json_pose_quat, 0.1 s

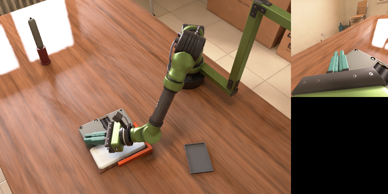R 521 76 61, 74 -62 -26, -64 -76 0, 6. Camera 687 625 912, -39 -52 -76, -80 59 0
{"arm": {"position": [0.521, 0.076, 0.061], "rotation": [0.210, 0.745, -0.271, 0.573], "gripper": 0.006}}

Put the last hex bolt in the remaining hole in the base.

{"arm": {"position": [0.521, 0.076, 0.060], "gripper": 0.000}}
